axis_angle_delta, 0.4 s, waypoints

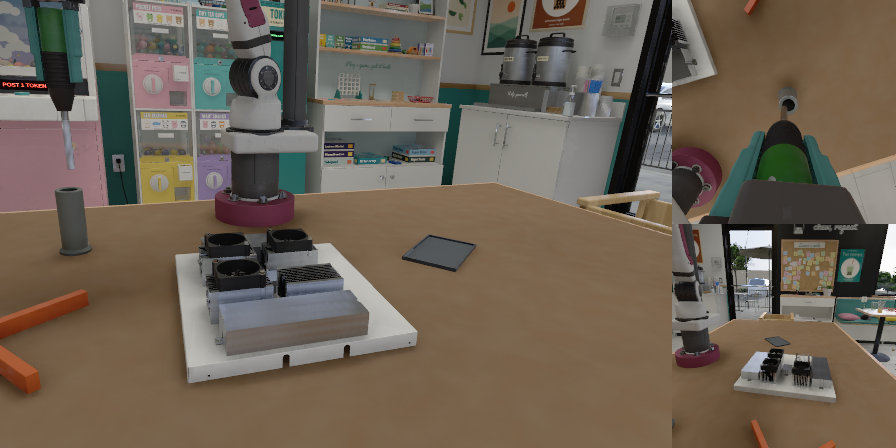R 123 -333 282, 0 0 -100, -44 -90 0, 37. Camera 949 -277 298, -85 43 -30, 43 90 5

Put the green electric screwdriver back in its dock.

position: -0.5 -1.0 -2.3; rotation: -0.85 -0.14 -0.50 0.6; gripper: 2.7
